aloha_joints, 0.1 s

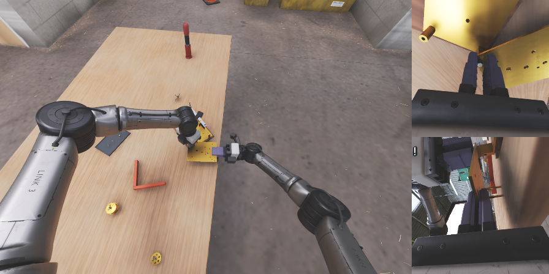R joints 48 17 -79 53 -17 61 -30, 537 15 40, -11 99 0, 1 0 -100, 3. L joints 84 25 -115 82 88 -63 -151, 562 132 59, 0 0 -100, -51 -86 0, 12. Torso joints 335. Base. Head 8 60. Camera 226 10 707, 50 7 -87, 14 -99 0
[1.466, 0.430, -1.999, 1.438, 1.533, -1.093, -2.643, 0.13, 0.838, 0.305, -1.376, 0.932, -0.293, 1.060, -0.517, 0.03, 0.335, 0.000, 0.000, 0.000, 0.145, 1.045]

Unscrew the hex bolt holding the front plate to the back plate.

[1.465, 0.430, -1.998, 1.436, 1.533, -1.093, -2.639, 0.11, 0.839, 0.306, -1.378, 0.933, -0.293, 1.059, -0.514, 0.00, 0.335, 0.000, 0.000, 0.000, 0.145, 1.045]
